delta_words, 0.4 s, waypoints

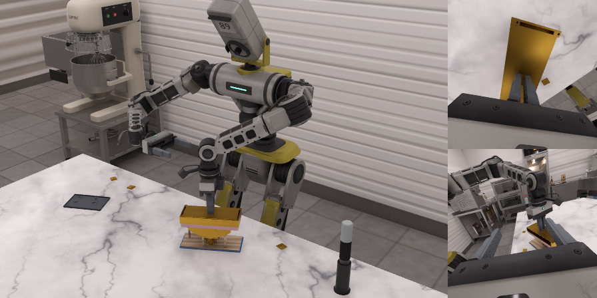R -170 772 1721, 78 0 -63, -63 0 -78, 92. L -57 901 1538, 1 100 -1, 14 1 99, 7. Base. Camera 1031, -1 41 91, 100 2 0

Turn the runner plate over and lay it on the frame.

R left 1 L left 1 down 3 away 3 tipleft 1 close 7 B500500500
